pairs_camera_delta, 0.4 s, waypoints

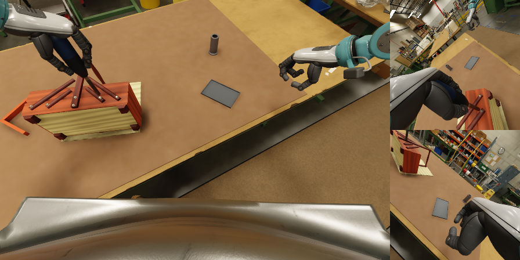R 278 -137 505, -11 53 84, -56 -73 38, 5, tips 18 33 106, 18 62 108, 6 43 74. L -280 -161 412, 1 45 89, -75 59 -29, 25, tips 18 -19 124, 24 -59 125, 7 -59 125. Base. Camera 1353, 0 -46 -89

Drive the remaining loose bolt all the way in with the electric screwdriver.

R: position x=+0 y=+0 z=+0 grip=+1 thumb thumb_x=+0 thumb_y=+1 thumb_z=+0 index index_x=+0 index_y=+0 index_z=+0 middle middle_x=+0 middle_y=+0 middle_z=+0 | L: position x=-2 y=+6 z=+2 rotation rx=+0.5 ry=+0.0 rz=+0.0 grip=-15 thumb thumb_x=+0 thumb_y=-17 thumb_z=-3 index index_x=-1 index_y=+6 index_z=-2 middle middle_x=-1 middle_y=+11 middle_z=-6 | base forward=+0 left=+0 turn_left=+0.0
